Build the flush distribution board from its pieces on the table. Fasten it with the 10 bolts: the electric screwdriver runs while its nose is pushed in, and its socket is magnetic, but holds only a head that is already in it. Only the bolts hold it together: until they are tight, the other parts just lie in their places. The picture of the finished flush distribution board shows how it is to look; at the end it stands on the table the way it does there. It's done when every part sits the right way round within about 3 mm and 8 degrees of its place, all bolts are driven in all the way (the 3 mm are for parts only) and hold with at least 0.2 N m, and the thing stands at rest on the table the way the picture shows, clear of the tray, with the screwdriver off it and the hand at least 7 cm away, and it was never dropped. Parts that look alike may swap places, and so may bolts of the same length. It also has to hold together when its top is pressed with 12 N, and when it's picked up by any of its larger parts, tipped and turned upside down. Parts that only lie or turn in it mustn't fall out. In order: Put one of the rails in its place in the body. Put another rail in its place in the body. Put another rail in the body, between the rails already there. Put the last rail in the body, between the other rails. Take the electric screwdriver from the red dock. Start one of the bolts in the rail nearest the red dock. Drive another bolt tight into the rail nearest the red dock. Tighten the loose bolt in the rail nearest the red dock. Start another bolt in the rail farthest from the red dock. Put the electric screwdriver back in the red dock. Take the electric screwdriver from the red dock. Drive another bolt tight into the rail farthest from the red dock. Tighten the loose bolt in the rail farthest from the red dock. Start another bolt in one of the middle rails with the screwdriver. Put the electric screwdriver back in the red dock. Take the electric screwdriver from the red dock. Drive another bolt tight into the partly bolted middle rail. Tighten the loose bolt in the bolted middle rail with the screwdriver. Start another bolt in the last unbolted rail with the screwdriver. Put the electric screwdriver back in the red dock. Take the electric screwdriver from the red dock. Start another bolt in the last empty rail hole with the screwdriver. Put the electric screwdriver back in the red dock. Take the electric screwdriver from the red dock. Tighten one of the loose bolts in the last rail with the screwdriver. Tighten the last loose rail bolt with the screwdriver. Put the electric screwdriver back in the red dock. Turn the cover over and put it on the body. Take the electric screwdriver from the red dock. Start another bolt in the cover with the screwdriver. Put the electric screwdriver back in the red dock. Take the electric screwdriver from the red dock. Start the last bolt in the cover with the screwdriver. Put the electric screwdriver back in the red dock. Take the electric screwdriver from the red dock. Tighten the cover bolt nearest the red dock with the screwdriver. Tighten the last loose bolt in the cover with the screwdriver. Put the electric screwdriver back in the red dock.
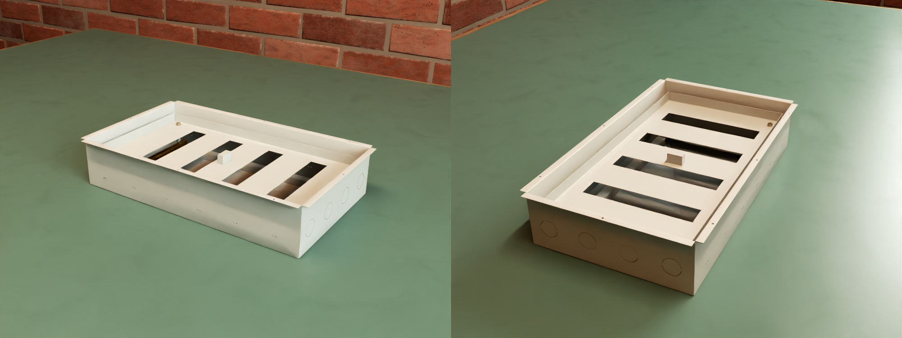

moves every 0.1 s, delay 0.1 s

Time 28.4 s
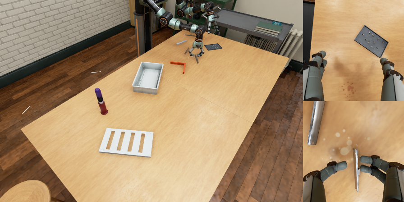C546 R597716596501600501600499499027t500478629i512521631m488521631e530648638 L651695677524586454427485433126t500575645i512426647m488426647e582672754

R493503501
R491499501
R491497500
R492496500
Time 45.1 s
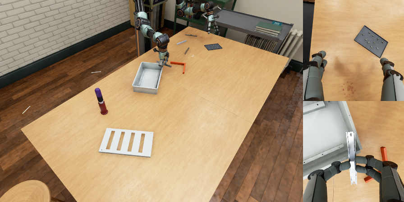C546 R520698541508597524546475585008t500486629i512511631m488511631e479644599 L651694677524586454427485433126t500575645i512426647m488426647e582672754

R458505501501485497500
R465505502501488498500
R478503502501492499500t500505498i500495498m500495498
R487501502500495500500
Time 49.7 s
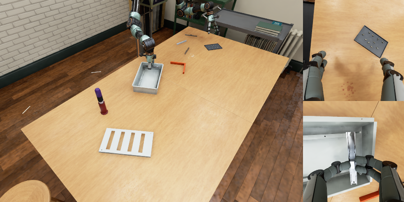C546 R498703541505596528520472594008t500486629i512511631m488511631e464644599 L651694677524586454427485433126t500575645i512426647m488426647e582672754

R500517501499500501500
R500518501
R500516502
R500512502
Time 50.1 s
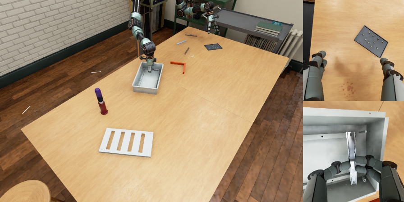C546 R498711540504596527520473594008t500486629i512511631m488511631e467646600 L651694677524586454427485433126t500575645i512426647m488426647e582672754

R499506501i500495497
R499502501
hold
R500500501
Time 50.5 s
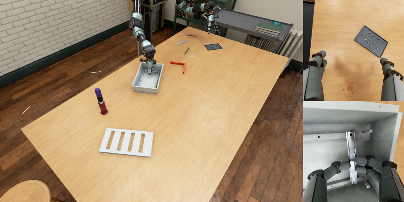C546 R497714541504596527520473594008t500486629i512511631m488511631e468646600 L651694677524586454427485433126t500575645i512426647m488426647e582672754

R500499501
hold
hold
hold
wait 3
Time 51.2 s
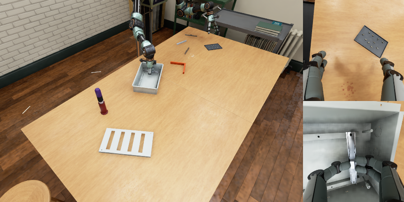C546 R498715540504596527520473594008t500486629i512511631m488511631e469646600 L651694677524586454427485433126t500575645i512426647m488426647e582672754

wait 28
R500499502
R500500502
R500501502
hold
R500500502
Rm500496498
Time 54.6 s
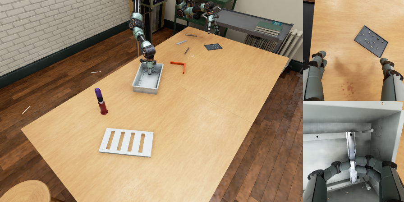C546 R498715541504596527520473594008t500486629i512511631m488511631e469646600 L651694677524586454427485433126t500575645i512426647m488426647e582672754

Rt500504498i500496498
Rt500502499i500498499m500498499
Rt500499500i500501500m500501500
Rt500498500i500502500m500502500
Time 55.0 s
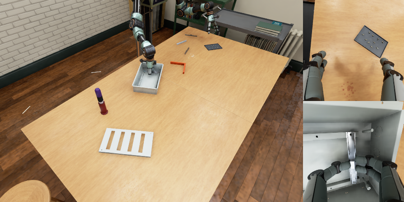C546 R498716541504596527520473594008t500486629i512511631m488511631e469646600 L651694677524586454427485433126t500575645i512426647m488426647e582672754

R500499501t500497500i500503500m500503500
R500499501
Rt500499500i500502500m500502500
Rt500498500i500505500m500505500
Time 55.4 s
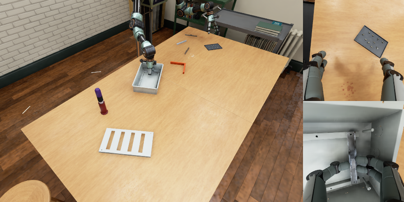C546 R498716541504596527520473594013t500483629i512513631m488513631e469646600 L651694677524586454427485433126t500575645i512426647m488426647e582672754

hold
hold
hold
hold
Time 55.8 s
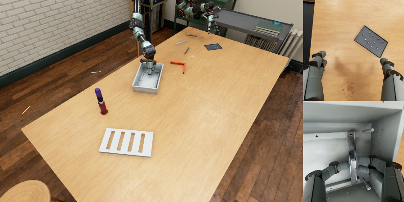C546 R498716541504596527520473594019t500482629i512518631m488518631e469646600 L651694677524586454427485433126t500575645i512426647m488426647e582672754

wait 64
L498499501
R500496501 L493500502499501499500
R499492501 L486501503498501499500
R499486501 L476501505496502498500
R499480501 L468501506495503498500
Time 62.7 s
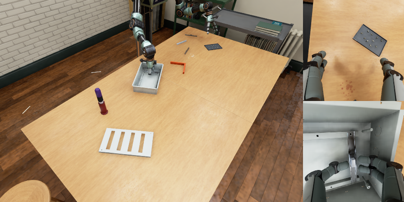C546 R498714541504596527520473594019t500482629i512518631m488518631e468646600 L648695678525585453427485434126t500575645i512426647m488426647e580674755

R500471501500500499500 L465502507495503498500
R500466501 L468501506495502498500
R499467501 L476500505497502499500
R500472501 L486500504498501499500
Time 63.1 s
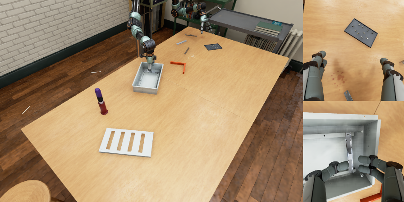C546 R498703540505596527520473594019t500482629i512518631m488518631e464645599 L634695680526580446424483438126t500575645i512426647m488426647e567677764

R500480501 L494500502
R501488502
hold
R499498502
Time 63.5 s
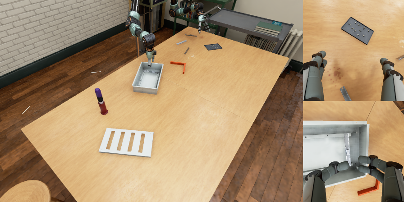C546 R498695541505596527520473594019t500482629i512518631m488518631e462643598 L630695681526579444423482439126t500575645i512426647m488426647e563677765

L500499502
hold
hold
hold
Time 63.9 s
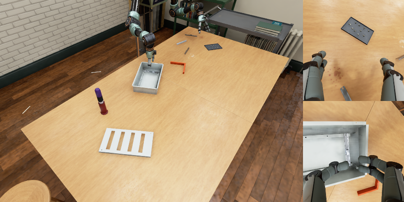C546 R498694541505596527520473594019t500482629i512518631m488518631e462643598 L630695681526579445423482439126t500575645i512426647m488426647e563677766

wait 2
R500498501 B496503500
B487512500
B476523500
B468532500
B463536500
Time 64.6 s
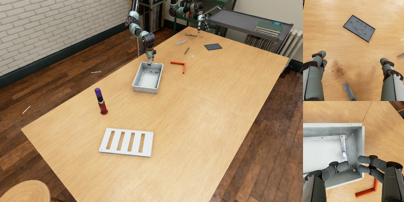C546 R497695547505596528520472594019t500482629i512518631m488518631e461643606 L629696687526579445423483439126t500575645i512426647m488426647e563677773

B465534500
B471528500
B481518499
hold
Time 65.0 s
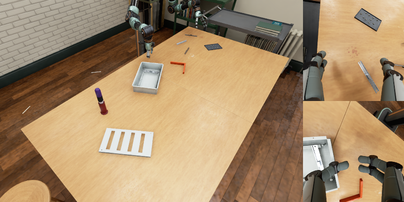C546 R495693570505596527520473594019t500482629i512518631m488518631e459642626 L628695710526579444423482439126t500575645i512426647m488426647e561677794

hold
hold
hold
hold
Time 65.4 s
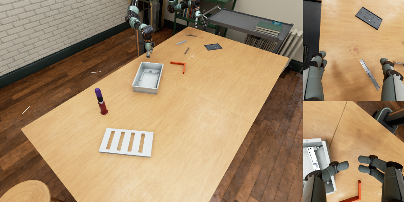C546 R495695571505596527520472594019t500482629i512518631m488518631e459642629 L627696710526579445423482439126t500575645i512426647m488426647e561677796

hold
hold
hold
hold
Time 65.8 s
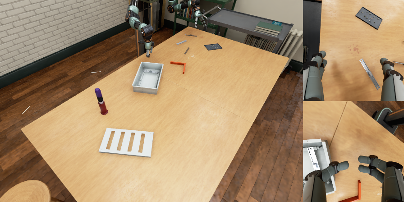C546 R494694571505596527520473594019t500482629i512518631m488518631e459642629 L627695711526579444423482439126t500575645i512426647m488426647e560677796

hold
hold
hold
hold
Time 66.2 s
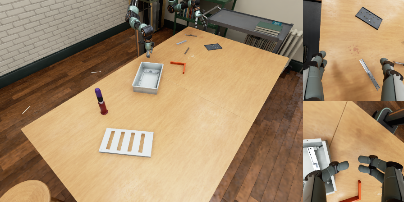C546 R495694571505596527520473594019t500482629i512518631m488518631e459642629 L627695711526579444423482439126t500575645i512426647m488426647e560677796

hold
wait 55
R501499502500501500500
R506500503500504501500
R514503505500507502500t500499500
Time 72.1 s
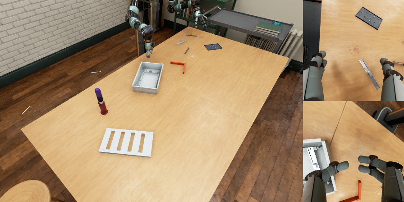C546 R495694571505596527521472594019t500482629i512518631m488518631e459643629 L627695711526579444423482439126t500575645i512426647m488426647e560677796

R524505508500512504500
R534508511499518506500i500501499m500501499
R540509514499522507500t500499500
R545510517499525508500i500502500m500502500
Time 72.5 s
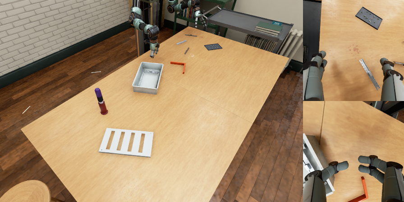C546 R507698575504597526543475587020t500481629i512518631m488518631e466646630 L627695711526579445423482439126t500575645i512426647m488426647e560677796

R546509517498525508500t500499500i500501500m500501500
R546508518498526507500t500498500i500501500m500501500
R546506520497526506500i500501500m500501500
R545506522497526506500i500502500m500502500
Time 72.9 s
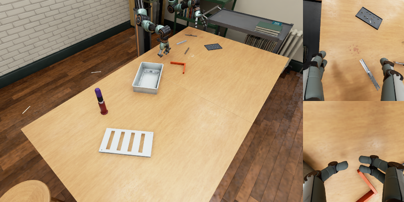C546 R527702582502597522576484563023t500479629i512519631m488519630e480651635 L627695711526579445423482439126t500575645i512426647m488426647e560677796

R543505523496526506500i500501500m500501500
R543505524496526506500t500499500i500501500m500501500
R542504526496526505500
R542504527495526504500
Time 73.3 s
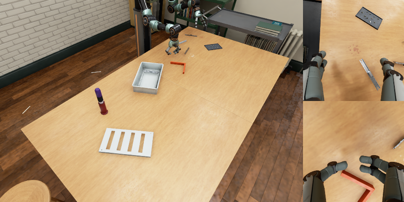C546 R547705591501599516595494530025t500478629i512521631m488521631e494654642 L627695711526579444423482439126t500575645i512426647m488426647e560677796

R542503528495526504500
R542502529495527503500
R540501531494527502500
R537501532494526501500
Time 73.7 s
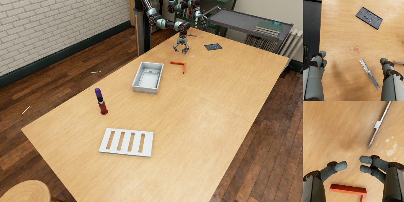C546 R565707603500600508599501490026t500478629i512521631m488521631e507655652 L627695711526579444423482439126t500575645i512426647m488426647e560677796

R532501529494523500500
R525500523495519500500
R517500517497514500500
R510499510499508500500
